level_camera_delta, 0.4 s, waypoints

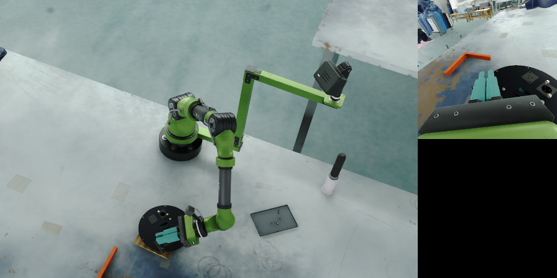R -24 1553 920, -92 37 -13, -14 -1 99, 6. Camera 2383, 6 75 66, 100 -9 0

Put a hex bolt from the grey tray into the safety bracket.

R496514500499500501499
